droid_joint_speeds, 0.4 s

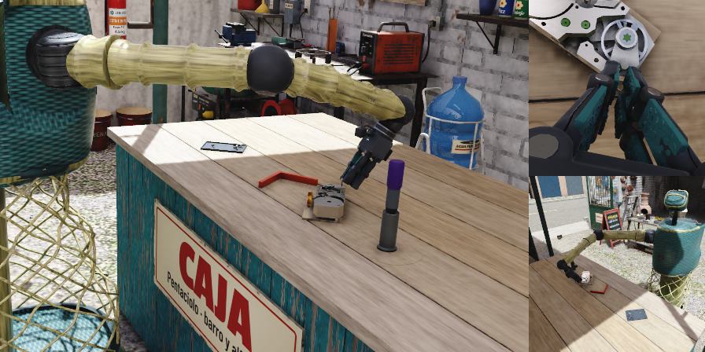R joints 97 48 63 64 -61 -100 29, 788 -489 65, -49 15 -86, 30 95 -1, 8. Torso joints 583. Base. Camera -347 -1968 643, 48 83 -30, 87 -48 6

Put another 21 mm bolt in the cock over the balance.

[0.00, 0.01, -0.01, 0.01, 0.00, 0.01, 0.00, 1.00, 0.000, 0.000, 0.000, 0.000]
